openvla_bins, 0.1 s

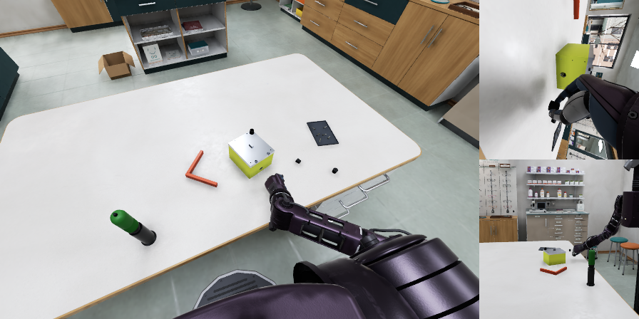R 150 93 704, 58 0 81, -63 -63 45, 5, tips 13 27 104, 13 53 105, 5 38 54, -9 35 48, -18 35 44. Base. Head -18 54. Camera 1424, 0 -59 -81

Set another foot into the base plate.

124 117 123 129 127 127 0 128 128 128 128 128 128 128 128 128 128 128 128 128 128 128 128 128 128 128 128
